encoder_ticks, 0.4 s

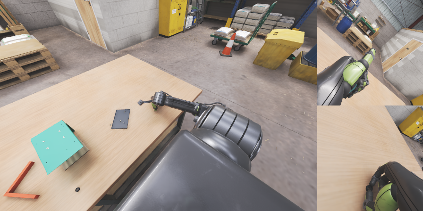R joints -2 50 -12 110 15 -75 64, 422 -415 756, 0 -1 -100, 79 -61 0, 3, tips 18 35 106, 18 61 107, 6 45 63, -10 43 56, -22 42 51. L joints 26 45 -4 112 59 -44 85, 568 240 1122, 46 -88 -12, -88 -47 2, 0, tips 65 -96 80, 22 -36 65, 5 -34 70, -11 -34 72, -28 -40 76. Torso joints 399. Base. Head -49 49. Camera 73 -58 1365, 43 -49 -76, -75 -66 0
2027,2623,1915,3300,2222,1194,2780,3,18,35,106,18,61,107,6,45,63,-10,43,56,-22,42,51,2348,2558,2005,3327,2722,1542,3011,0,65,-96,80,22,-36,65,5,-34,70,-11,-34,72,-28,-40,76,399,0,0,2048,1492,2610

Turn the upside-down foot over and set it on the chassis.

2008,2542,1998,3309,2193,1166,2690,1,18,39,104,19,55,105,6,44,63,-10,43,55,-21,41,52,2353,2561,2004,3328,2722,1536,3013,0,65,-96,80,22,-37,62,5,-36,63,-11,-35,67,-28,-40,74,399,0,0,2048,1494,2610
